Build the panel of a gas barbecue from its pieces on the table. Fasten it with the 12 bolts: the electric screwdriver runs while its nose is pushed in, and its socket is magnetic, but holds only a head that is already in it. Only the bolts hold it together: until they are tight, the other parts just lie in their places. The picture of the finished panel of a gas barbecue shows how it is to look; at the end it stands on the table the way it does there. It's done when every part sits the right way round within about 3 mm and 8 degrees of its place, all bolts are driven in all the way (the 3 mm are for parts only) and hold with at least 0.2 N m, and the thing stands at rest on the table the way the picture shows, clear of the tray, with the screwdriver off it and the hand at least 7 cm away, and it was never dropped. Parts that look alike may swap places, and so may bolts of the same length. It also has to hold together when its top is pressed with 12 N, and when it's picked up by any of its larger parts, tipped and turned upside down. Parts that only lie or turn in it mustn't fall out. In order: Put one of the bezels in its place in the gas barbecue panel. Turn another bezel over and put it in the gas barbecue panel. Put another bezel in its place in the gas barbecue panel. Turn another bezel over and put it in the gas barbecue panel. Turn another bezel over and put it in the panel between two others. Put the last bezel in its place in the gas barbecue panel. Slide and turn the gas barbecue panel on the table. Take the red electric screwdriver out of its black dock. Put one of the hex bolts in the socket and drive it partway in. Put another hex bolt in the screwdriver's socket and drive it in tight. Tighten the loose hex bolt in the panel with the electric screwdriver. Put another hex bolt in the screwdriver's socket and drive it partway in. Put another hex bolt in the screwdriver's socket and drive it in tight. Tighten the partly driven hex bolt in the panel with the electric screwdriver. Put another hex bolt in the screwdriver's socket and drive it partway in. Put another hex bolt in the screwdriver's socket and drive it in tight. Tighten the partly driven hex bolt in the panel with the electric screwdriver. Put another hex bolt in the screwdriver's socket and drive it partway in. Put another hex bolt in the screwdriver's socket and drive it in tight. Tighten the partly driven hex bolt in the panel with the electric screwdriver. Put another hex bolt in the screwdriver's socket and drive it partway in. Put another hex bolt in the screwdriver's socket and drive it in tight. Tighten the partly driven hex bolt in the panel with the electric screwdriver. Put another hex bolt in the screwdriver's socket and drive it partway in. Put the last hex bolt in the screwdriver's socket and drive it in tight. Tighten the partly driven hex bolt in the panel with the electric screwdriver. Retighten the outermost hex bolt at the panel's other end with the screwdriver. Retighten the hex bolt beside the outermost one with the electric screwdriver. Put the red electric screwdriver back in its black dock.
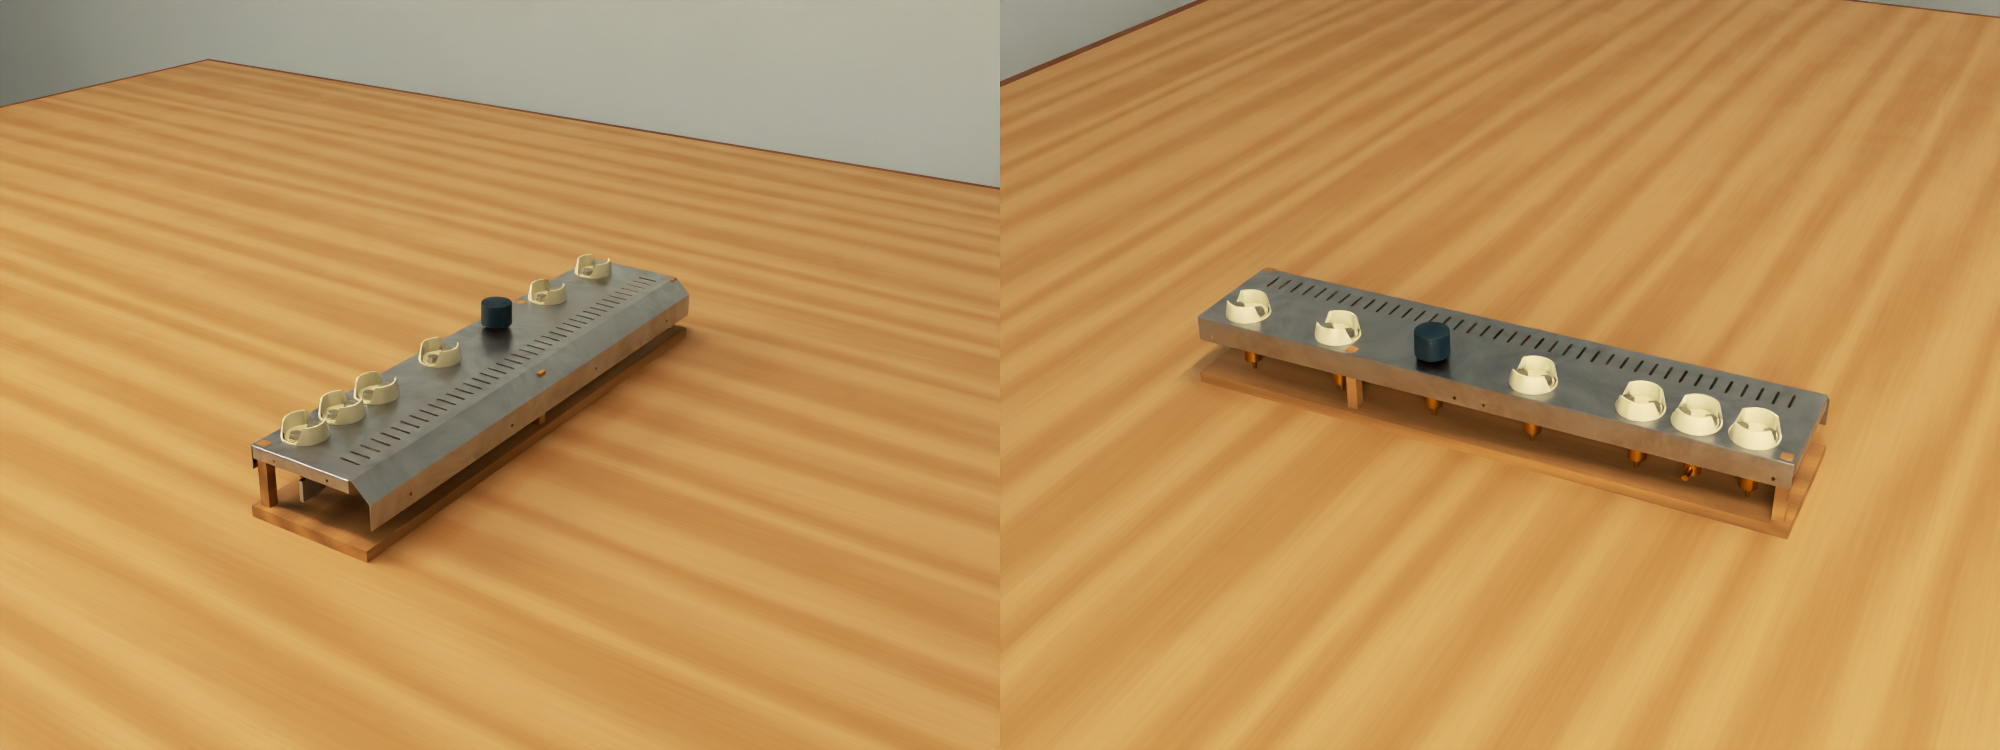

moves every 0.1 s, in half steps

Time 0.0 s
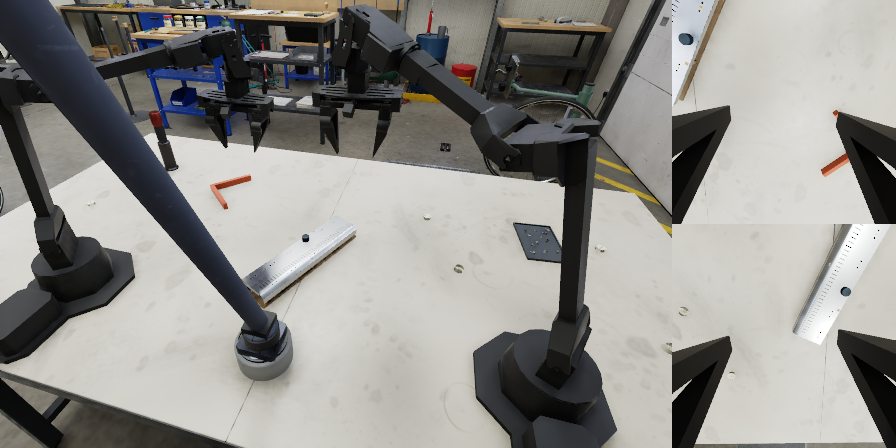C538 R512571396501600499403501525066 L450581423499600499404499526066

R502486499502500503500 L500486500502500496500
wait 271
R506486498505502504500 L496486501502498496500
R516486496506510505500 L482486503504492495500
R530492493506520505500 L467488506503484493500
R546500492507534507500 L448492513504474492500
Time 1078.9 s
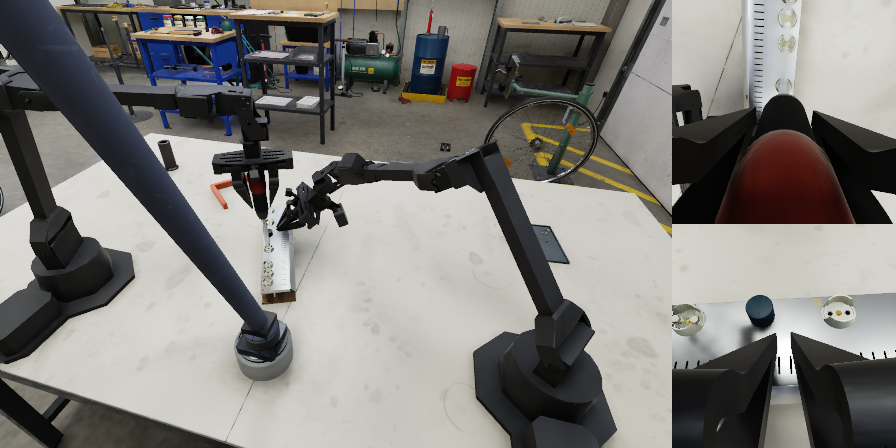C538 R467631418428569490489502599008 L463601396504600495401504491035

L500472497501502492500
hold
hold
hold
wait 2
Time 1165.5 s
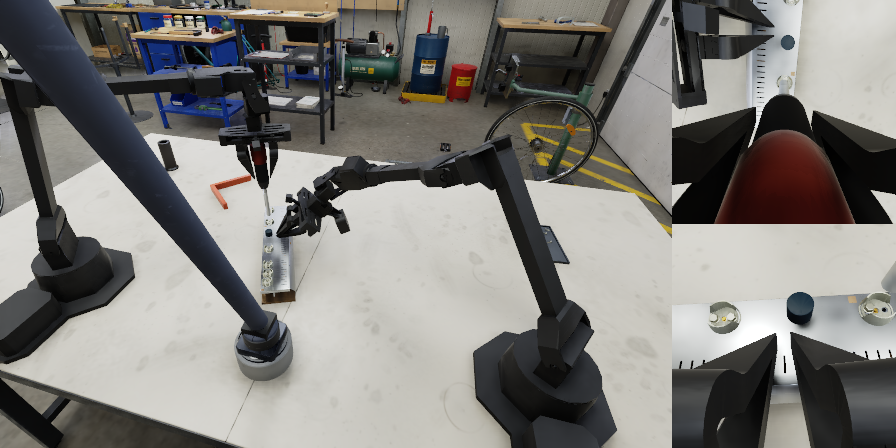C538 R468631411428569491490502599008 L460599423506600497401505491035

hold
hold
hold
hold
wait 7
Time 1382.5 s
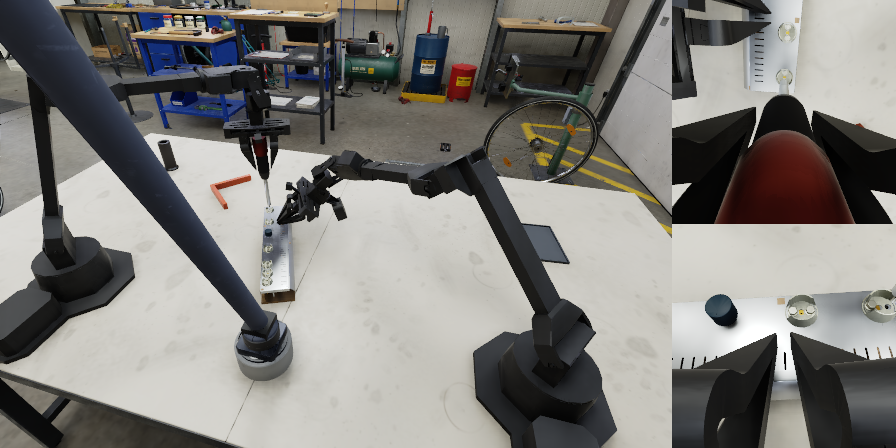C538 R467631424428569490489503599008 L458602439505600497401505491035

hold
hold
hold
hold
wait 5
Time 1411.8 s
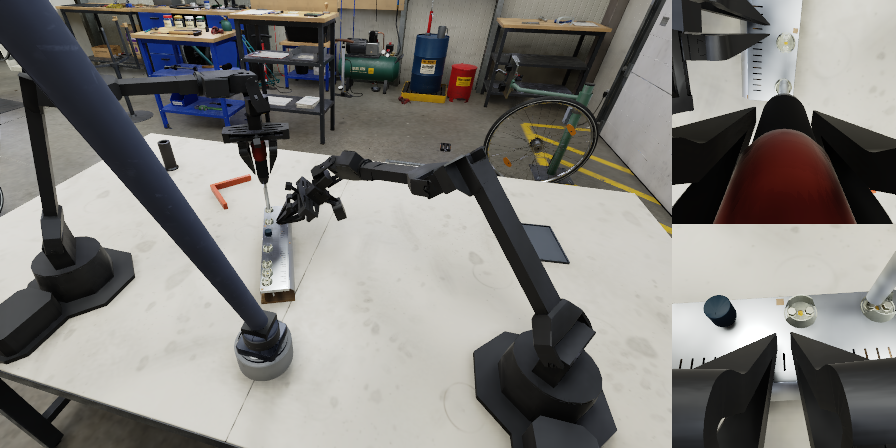C538 R466631424428569491489502599008 L457603436506600497401505490035

hold
hold
hold
hold
hold
hold
hold
hold
hold
hold
hold
hold
hold
hold
hold
hold
hold
hold
hold
hold
hold
hold
hold
hold
hold
hold
L502474503
L501474504
hold
hold
hold
hold
hold
hold
hold
hold
hold
hold
hold
hold
hold
hold
hold
hold
hold
hold
hold
hold
hold
hold
hold
hold
hold
hold
hold
hold
hold
L501476504
L499478506
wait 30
L501482502
L501486502
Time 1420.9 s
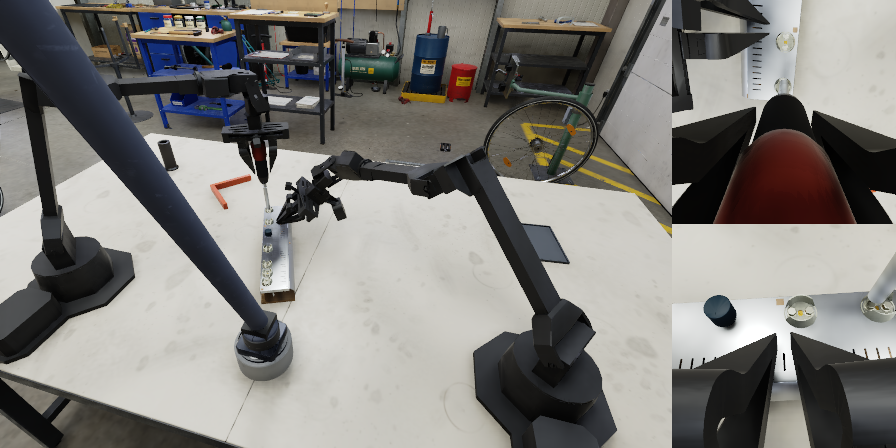C538 R466631424428569491489502599008 L457603437506600497401505491035

L501488502
hold
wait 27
L503480500
L504482499
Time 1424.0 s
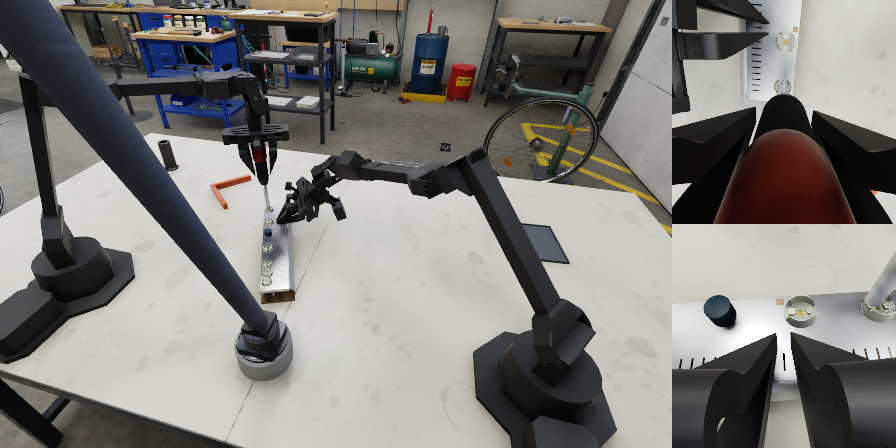C538 R466631424428569491489502599008 L457604437506600497401505490035

L505484496
L505486496
hold
hold
hold
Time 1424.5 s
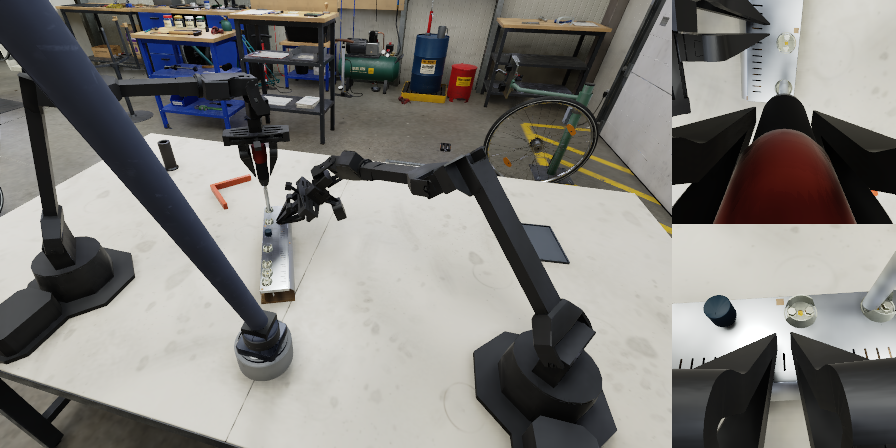C538 R466631424428569491489502599008 L457605436506600497401506490035

hold
hold
hold
hold
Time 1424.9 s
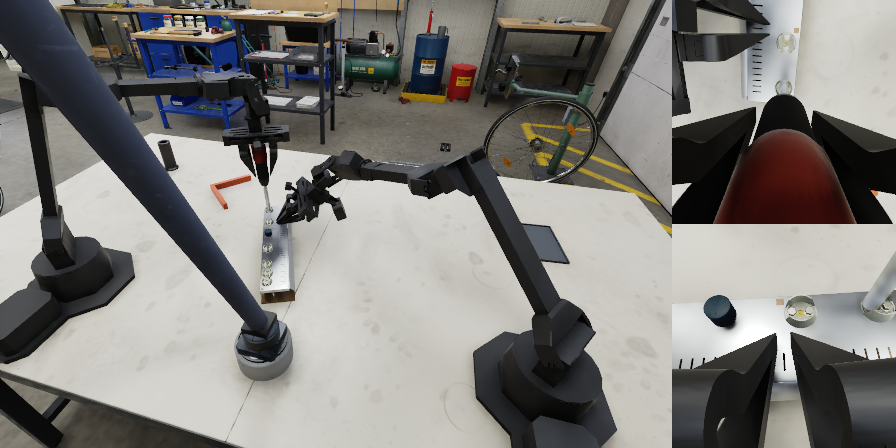C538 R466631424428569491489502599008 L457605436506600497401506490035

hold
hold
hold
hold
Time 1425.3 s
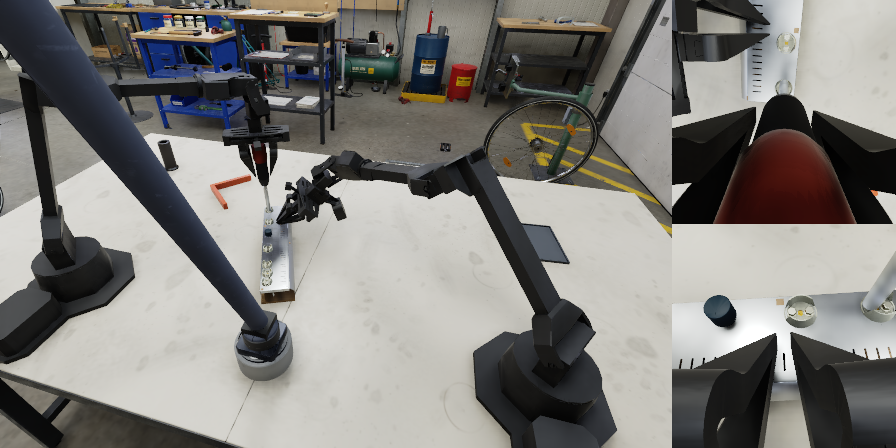C538 R466631424428569491489502599008 L457605436506600497401506490035

hold
hold
hold
hold
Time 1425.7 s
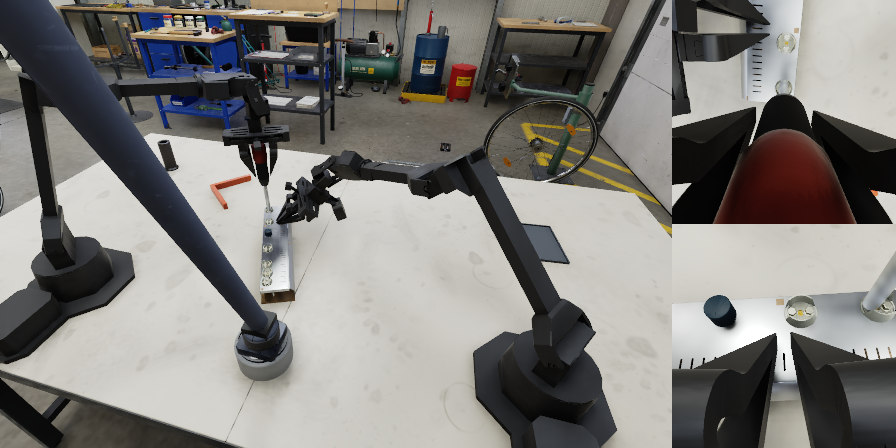C538 R466631424428569491489502599008 L457605436506600497401506490035

hold
hold
hold
hold
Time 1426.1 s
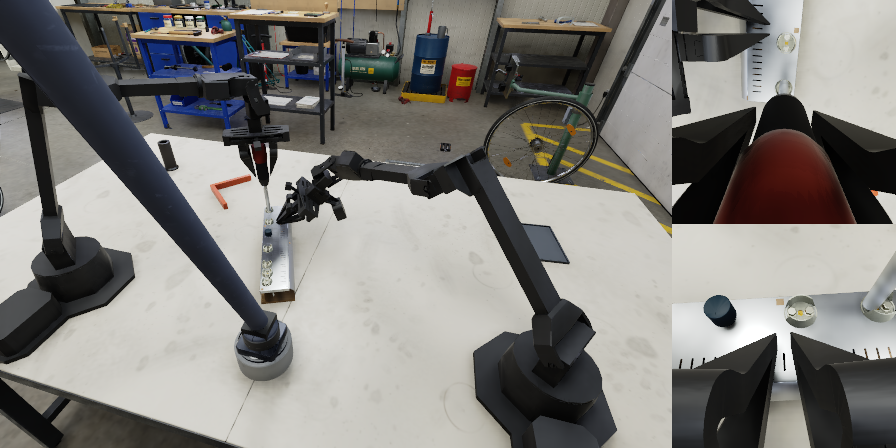C538 R466631424428569491489502599008 L457605436506600497401506490035

hold
hold
hold
hold
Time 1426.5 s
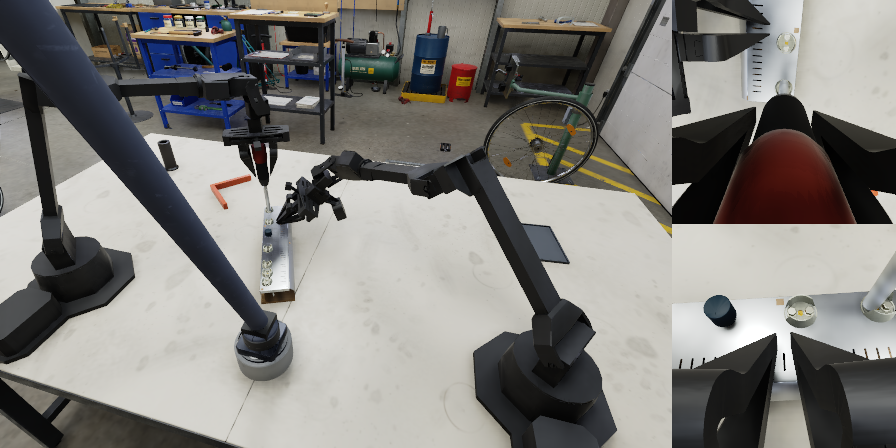C538 R466631424428569491489502599008 L457605436506600497401506490035

hold
hold
hold
hold
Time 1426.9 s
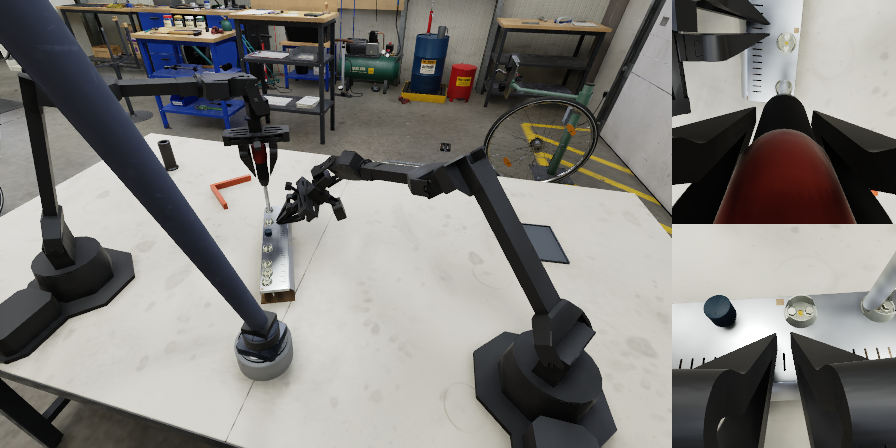C538 R466631424428569491489502599008 L457605436506600497401506490035

hold
hold
L503488500502500496500
L503496500502500499500
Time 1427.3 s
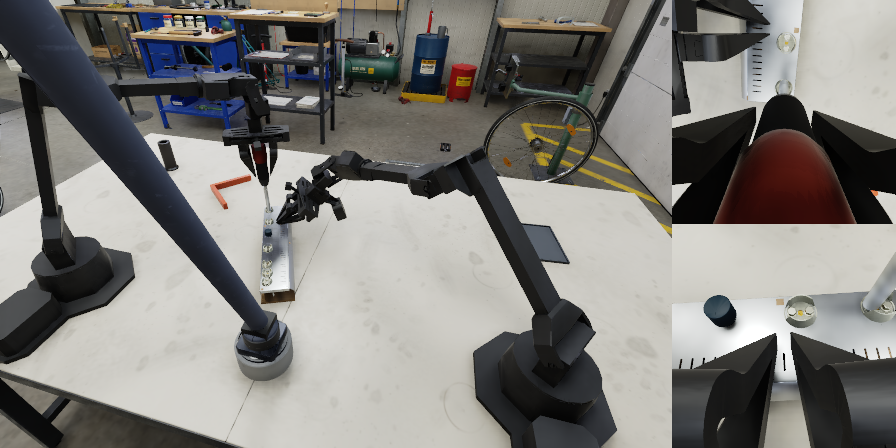C538 R466631424428569491489502599008 L457605436506600497401506490035

L501506502500500500500
L498516501498500504500
L498520501
hold
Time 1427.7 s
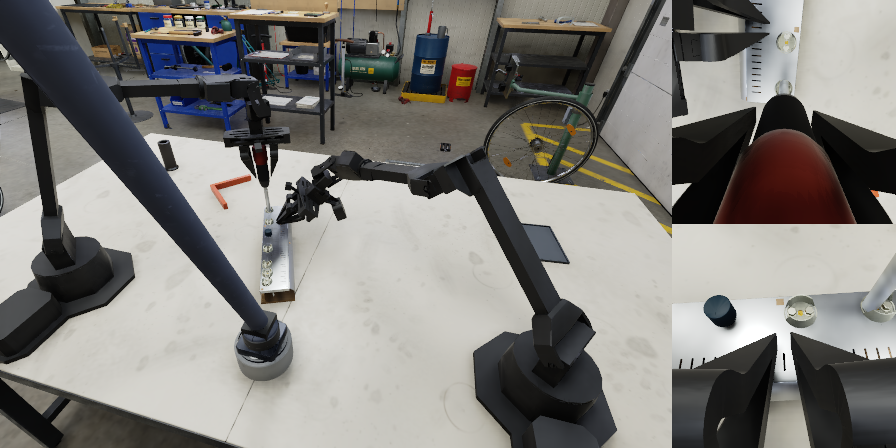C538 R466631424428569491489502599008 L458606437505600497401505490035

hold
hold
hold
hold
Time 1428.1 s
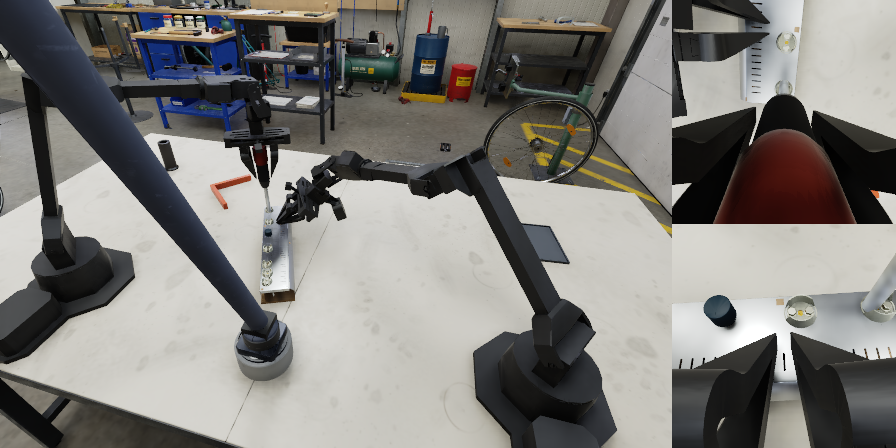C538 R466631424428569491489502599008 L458606437505600497401505490035

L499512498
hold
L499514498
L499512498
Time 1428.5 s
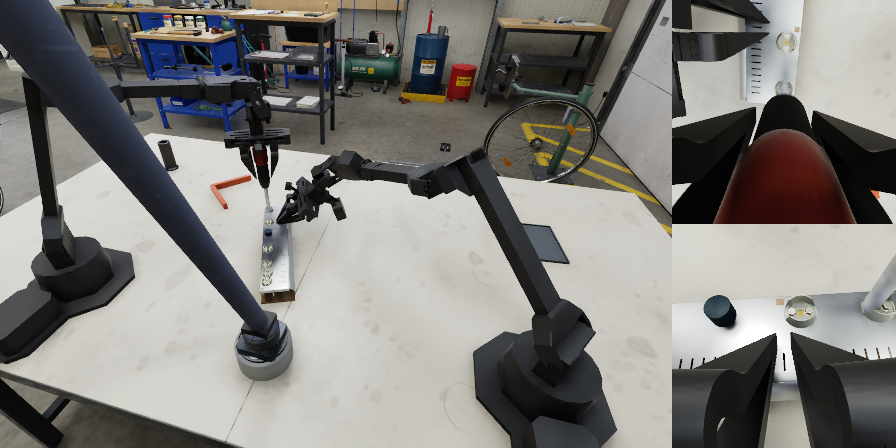C538 R466631424428569491489502599008 L458607437505600497401505490035

hold
hold
L500512500498500504500
hold
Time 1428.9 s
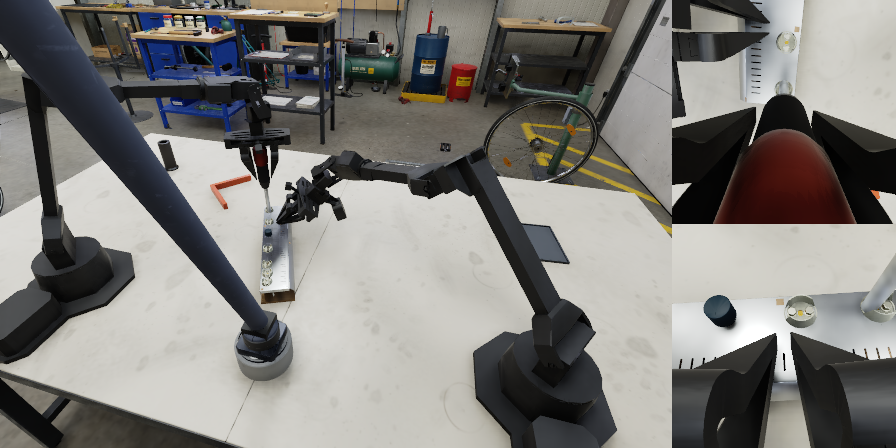C538 R466631424428569491489502599008 L458607437505600497401505490035

L499512498
hold
hold
hold
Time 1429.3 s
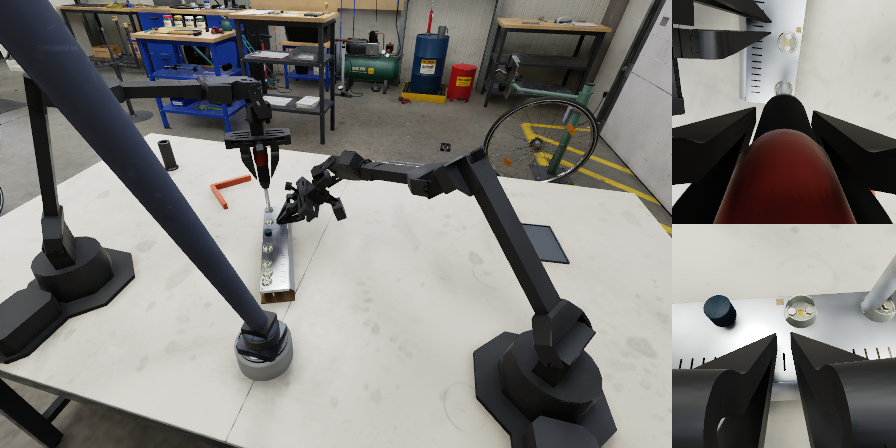C538 R466631424428569491489502599008 L458607437505600497401504488035

hold
hold
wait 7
L499498498500502500500
L501470502504500495500
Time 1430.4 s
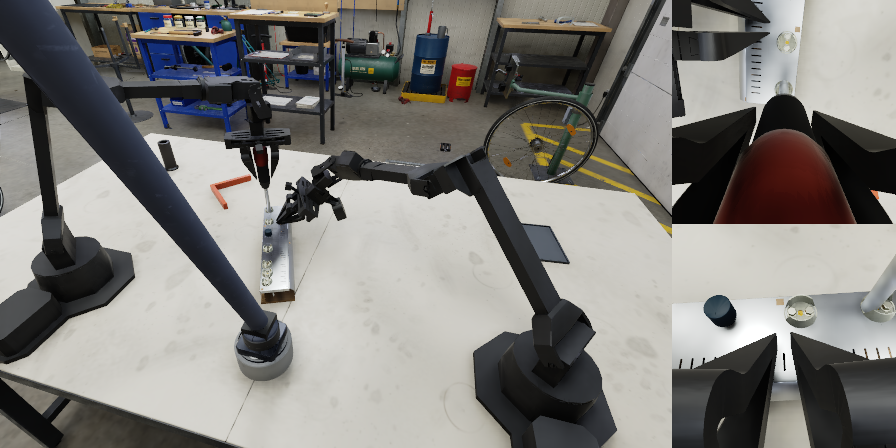C538 R466631424428569491489502599008 L458607437505600497401505490035

L504450502506500491500
L502442503
L504440502506500491500
L504434502
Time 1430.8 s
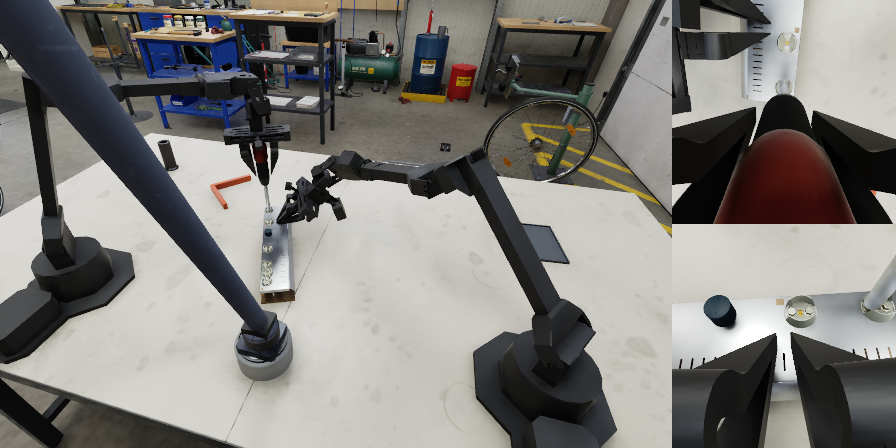C538 R466631424428569491489502599008 L458604437505600497401505490035

L504432502
L503432500
L503438500
L502446499
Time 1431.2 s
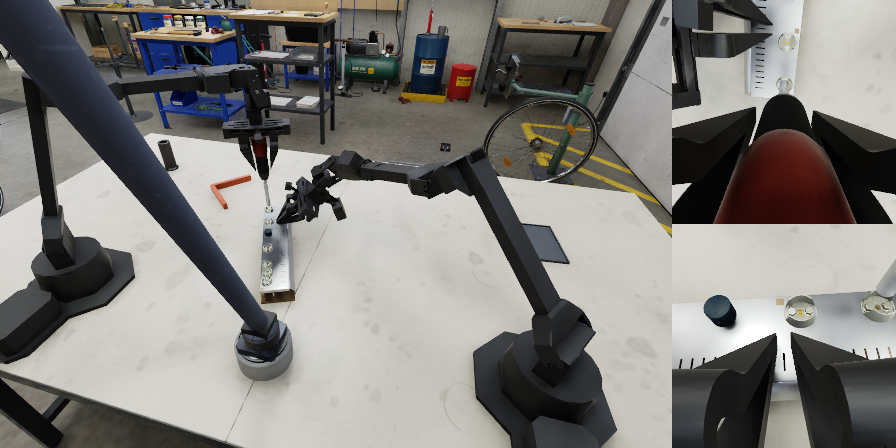C538 R466631424428569491489502599008 L458600437505600497401505490035

hold
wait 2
L503456500
hold
hold
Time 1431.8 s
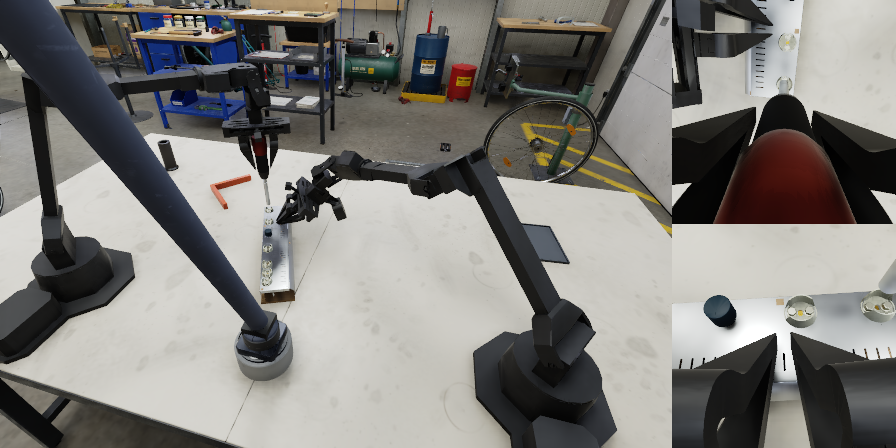C538 R466631424428569491489502599008 L458600437505600497401505489035

hold
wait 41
R504518495499498496500
R498474501504498502500
R495438506507500507500
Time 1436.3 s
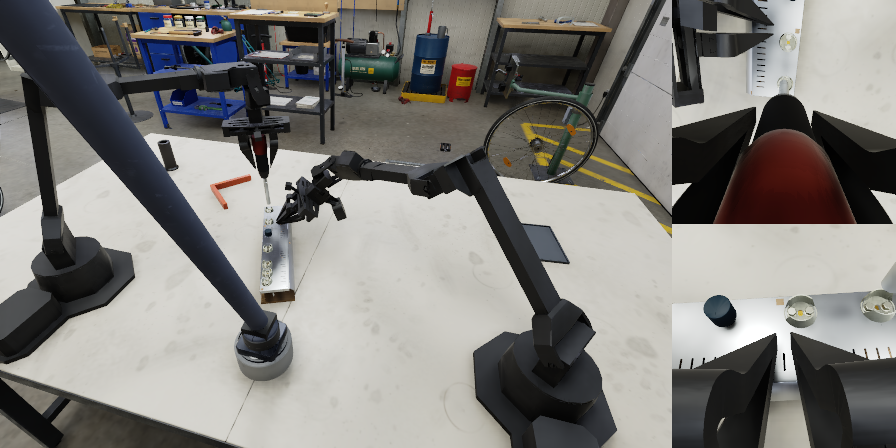C538 R466631424428569491489502599008 L458599437505600497401505490035

R494430502
R495424494 L500460497
R496414481506500508500 L501454492
R498412462 L503446483
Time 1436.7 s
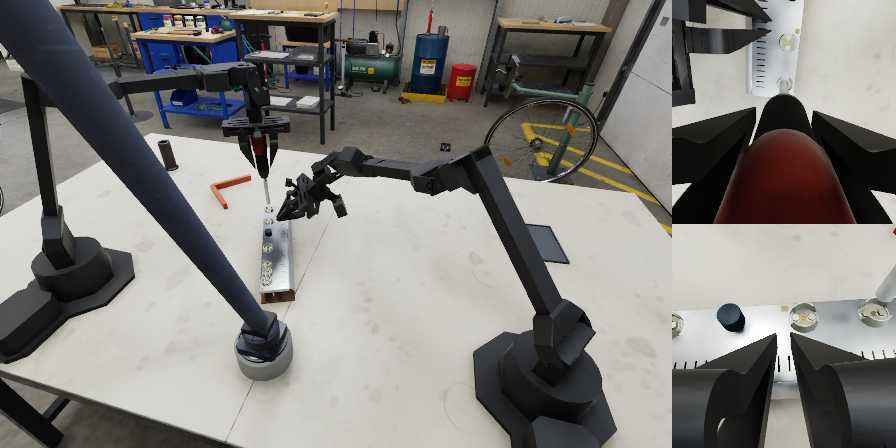C538 R467628423428569491490502599008 L458599436505600497401505489035

R498414440 L504436468
R502418420 L507428448505502489500
R503426402 L508426425503502490500
R506442392506498505500 L508428405
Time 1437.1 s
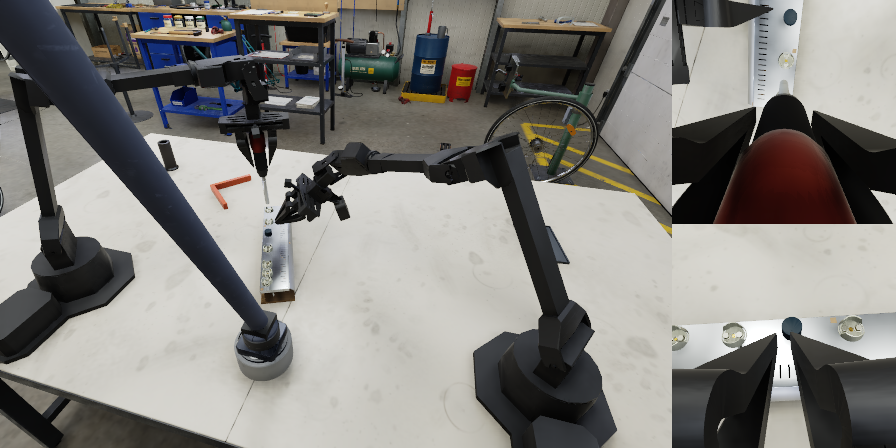C538 R468622411428569491489502599008 L459594429506600497401505489035

R507462394 L512436386500504493500
R507482404505500504500 L513446375
R507498421 L513454370
R507506441 L511460369500504493500
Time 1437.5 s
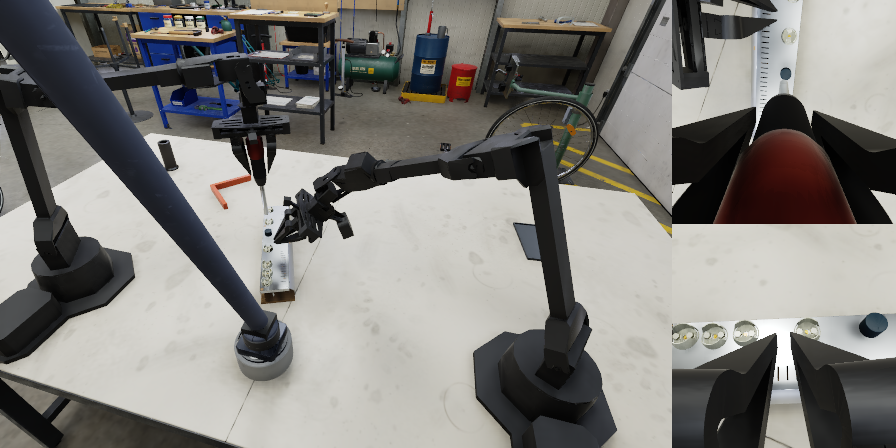C538 R469625395429570490488502599008 L461590410505600496401505490035

R503506463504502505500 L510466370
R500504483 L511474371
R496498495 L512482373499502491500
R497500500 L514492379
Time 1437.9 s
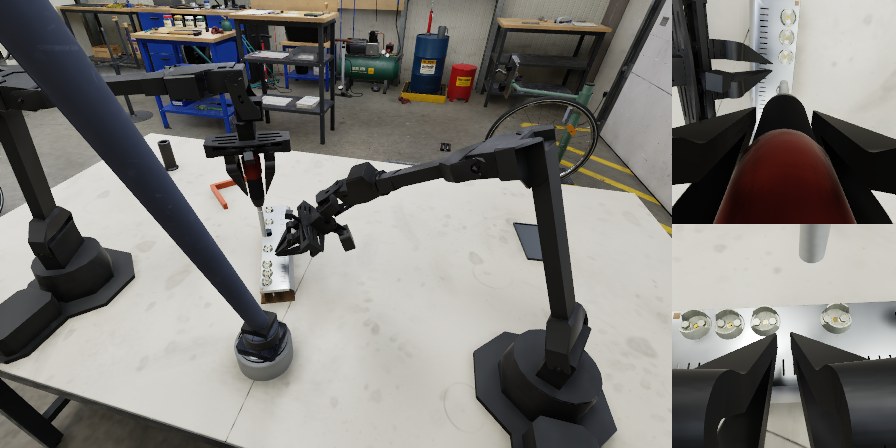C538 R470629392428569491489501599008 L463591390505600495401504491035

R497510500500502503500 L513508395498502494500
R499520498497502500500 L515520411498502497500
R499518498 L513526432
R499508498 L512526452
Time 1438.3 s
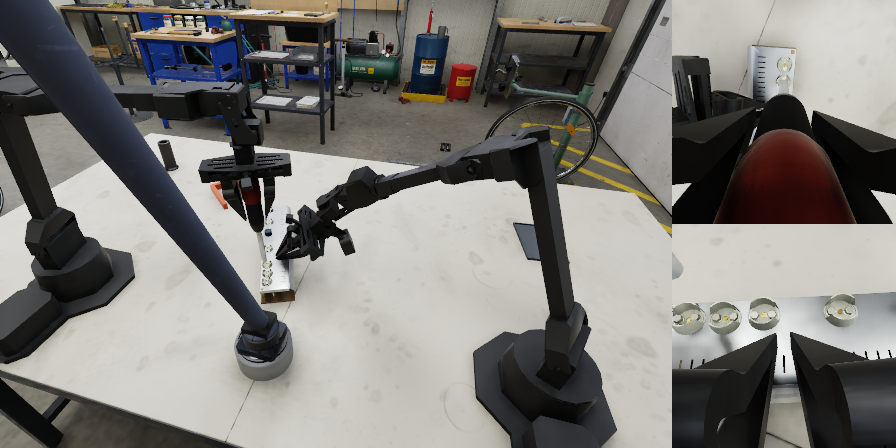C538 R470632392429569491489502599008 L465594377505600494400504491035

R497502500500500500500 L511518470
L508508484
hold
hold
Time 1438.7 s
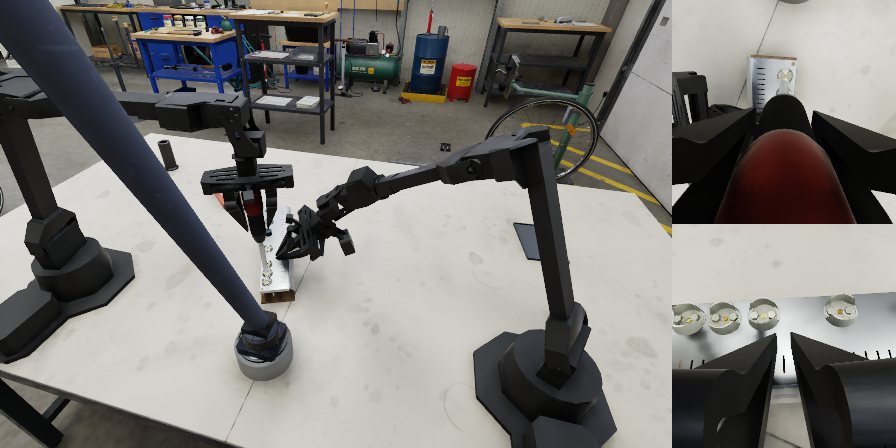C538 R470632392428569491490503599008 L466598373505600494400504492035

hold
hold
hold
hold
hold
hold
hold
hold
hold
hold
hold
hold
hold
hold
hold
hold
R499502498
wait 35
L503490498
L500490497
L496488495503500490500
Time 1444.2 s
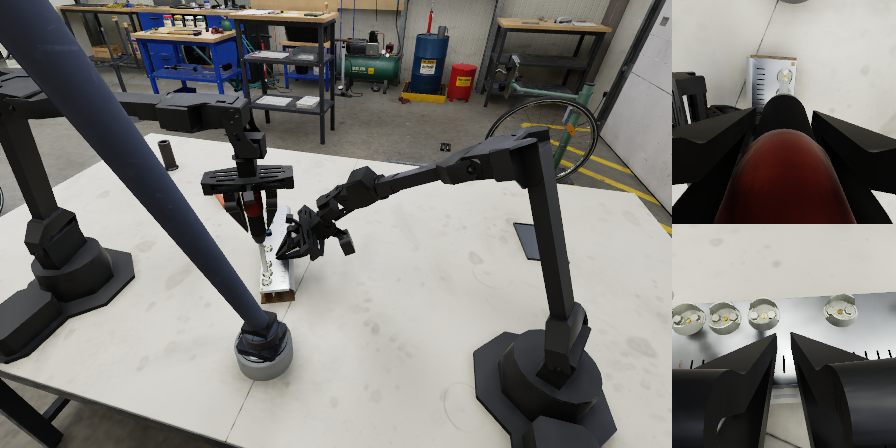C538 R470632392428569491490503599008 L466598373504600494400504492035

L491486494507500485500
L491482491
L494476492
L498476497
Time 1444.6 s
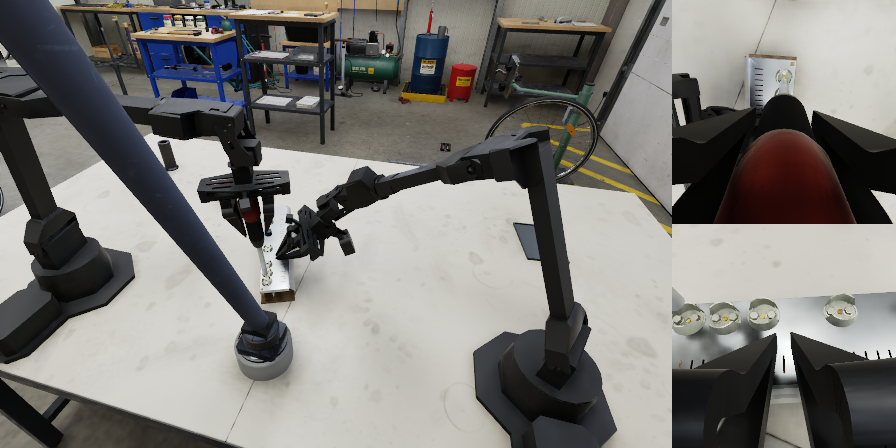C538 R470632392428569491490503599008 L465600372507600496401506492035

L500478500
hold
hold
hold
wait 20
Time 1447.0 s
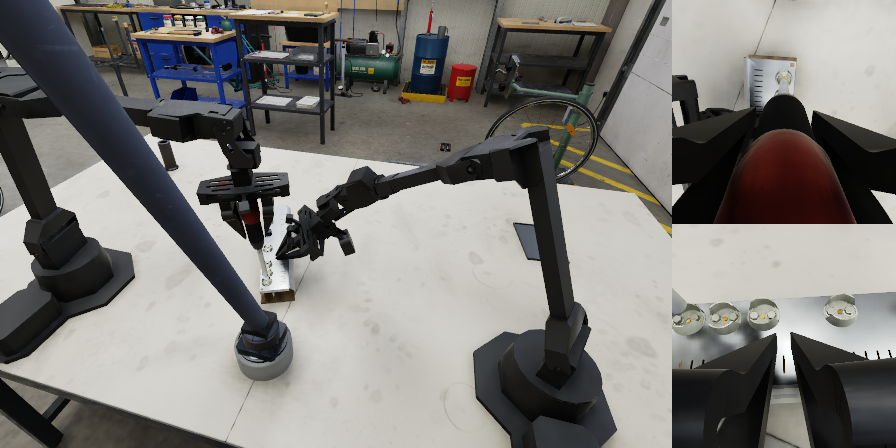C538 R470632392428569491490503599008 L465601372507600497401507492035

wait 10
L501476502
L501484504500498493500
L502490506
hold
hold
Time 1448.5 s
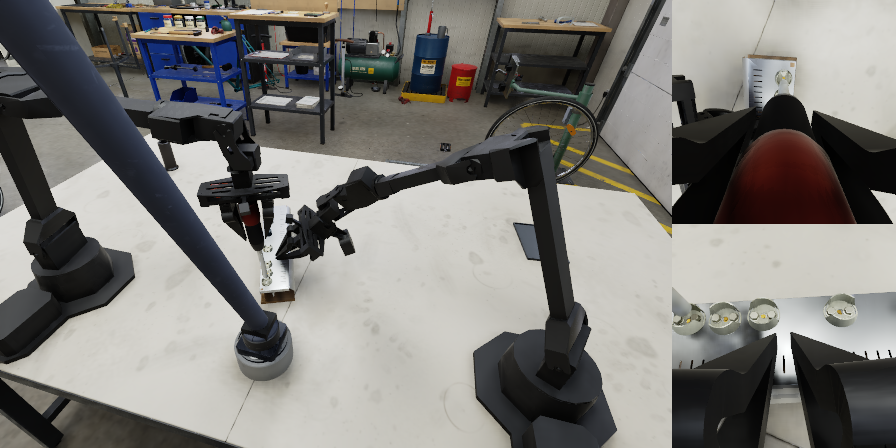C538 R470632392428569491490503599008 L465602372507600497401507492035

L502482506
hold
hold
hold
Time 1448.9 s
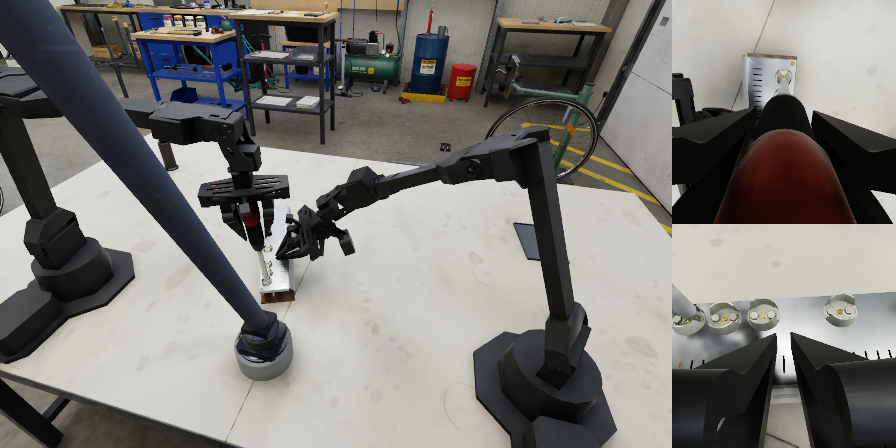C538 R470632392428569491490503599008 L465603373507600497401507491035

hold
hold
hold
hold
hold
hold
hold
hold
hold
hold
hold
hold
hold
hold
hold
hold
hold
hold
hold
hold
hold
hold
hold
hold
hold
L504476499
L506476498
L506474495
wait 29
L504478499
L504480502
L502482503
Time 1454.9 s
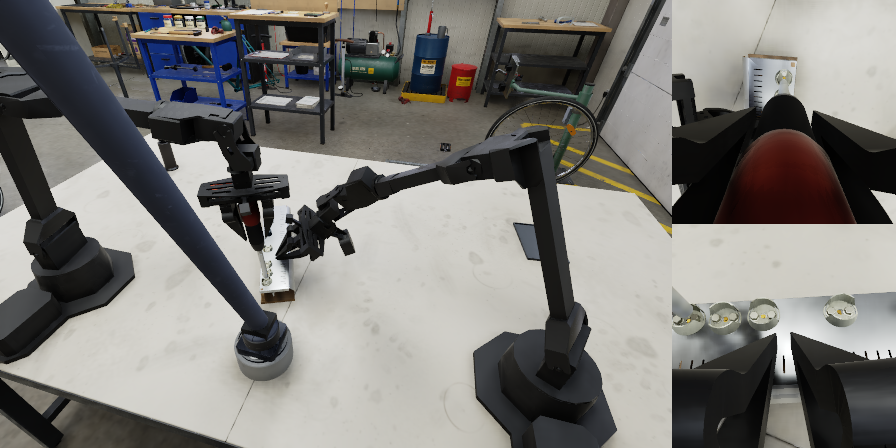C538 R470632392428569491490503599008 L465602372507600497401507491035

L501482504
hold
hold
hold
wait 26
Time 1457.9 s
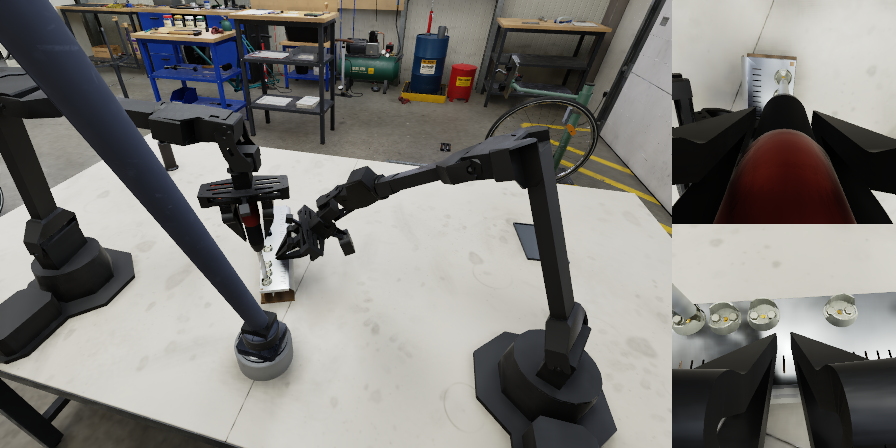C538 R470632392428569491490503599008 L464603373507600497401507491035

L502480503
L504482502
L504486502
L501488502
L501486502
hold
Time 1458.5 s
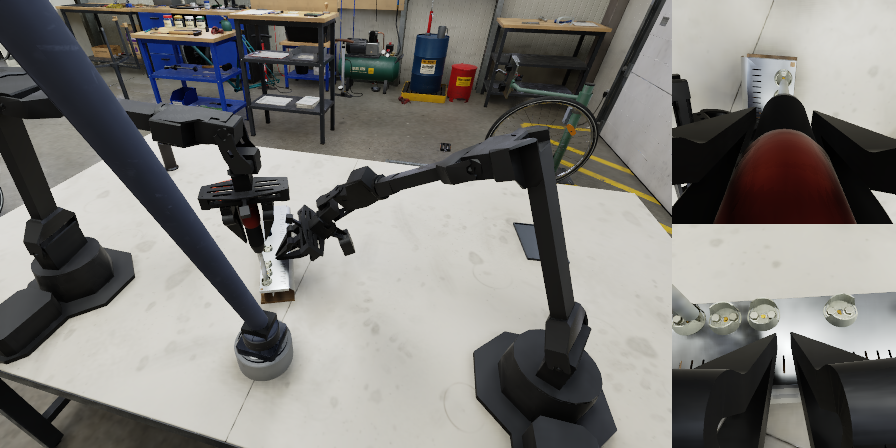C538 R470632392428569491490503599008 L464604373507600497401507491035

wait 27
L503482500
L503488500
L504492502
L503492500
hold
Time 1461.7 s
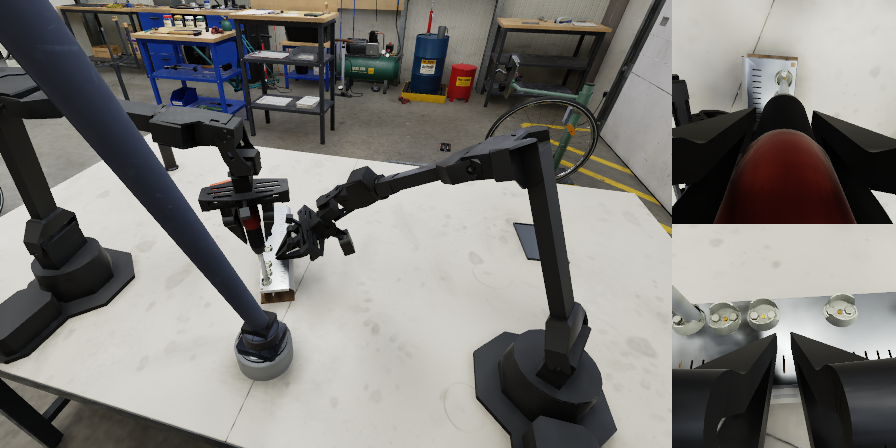C538 R470632392428569491490503599008 L465605373508600497401507491035

hold
hold
hold
hold
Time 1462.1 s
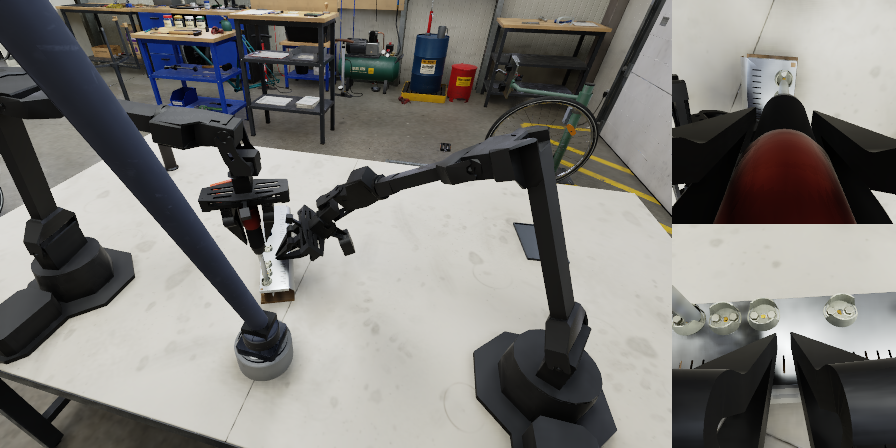C538 R470632392428569491490503599008 L465605373508600497401507491035

hold
hold
hold
hold
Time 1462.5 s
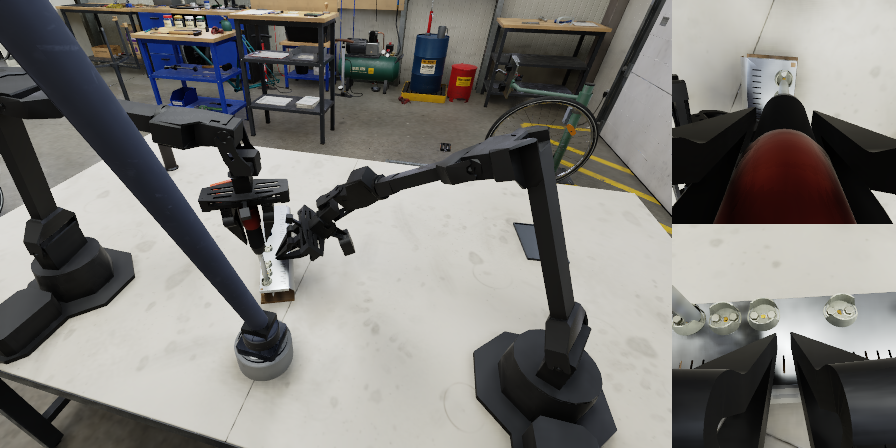C538 R470632392428569491490503599008 L465605373508600497401507491035

hold
hold
hold
hold
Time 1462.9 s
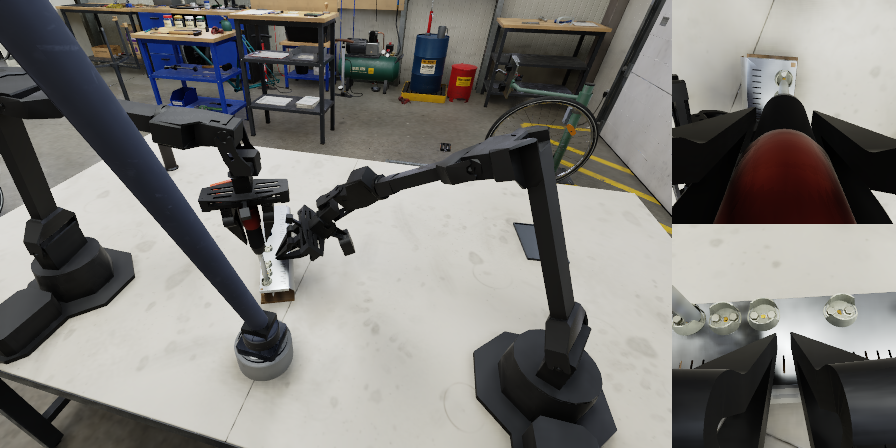C538 R470632392428569491490503599008 L465605373508600497401507491035

hold
hold
hold
hold
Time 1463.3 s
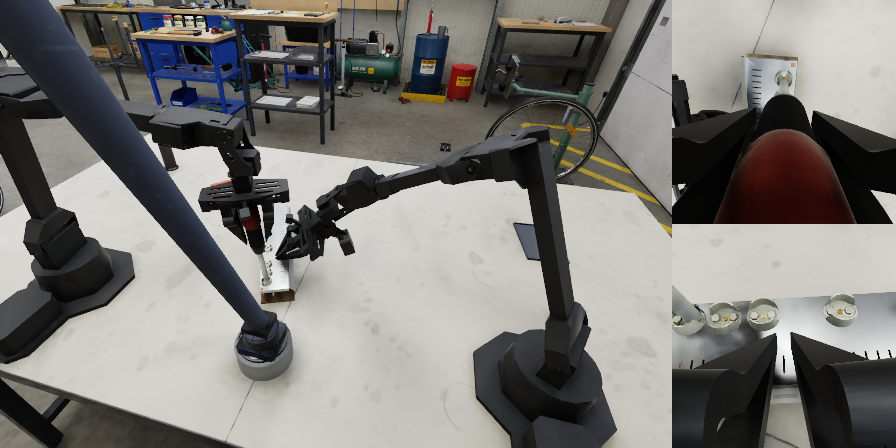C538 R470632392428569491490503599008 L465605373508600497401507491035

hold
hold
hold
hold
